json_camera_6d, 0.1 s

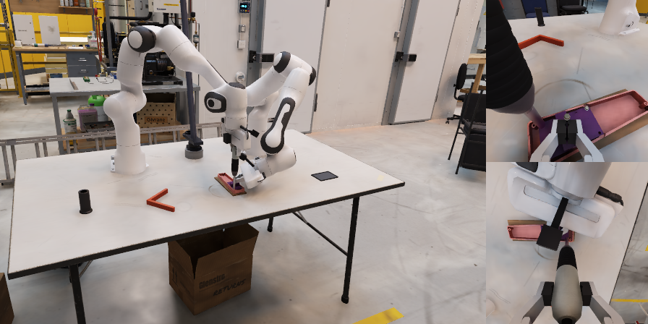R -31 -47 1588, -2 92 38, 47 35 -81, 30. L -29 80 1679, -93 38 1, -14 -37 92, 2. Camera 746, 5 -93 -37
{"right": {"position": [-0.031, -0.047, 1.588], "rotation": [0.880, -0.164, 0.446, 0.474, 0.347, -0.809], "gripper": 0.030}, "left": {"position": [-0.029, 0.080, 1.679], "rotation": [-0.353, -0.848, -0.395, -0.139, -0.370, 0.919], "gripper": 0.002}}

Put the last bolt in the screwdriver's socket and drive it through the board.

{"right": {"position": [-0.032, -0.044, 1.590], "rotation": [0.880, -0.163, 0.447, 0.475, 0.345, -0.809], "gripper": 0.020}, "left": {"position": [-0.029, 0.081, 1.680], "rotation": [-0.356, -0.847, -0.395, -0.139, -0.370, 0.919], "gripper": 0.000}}
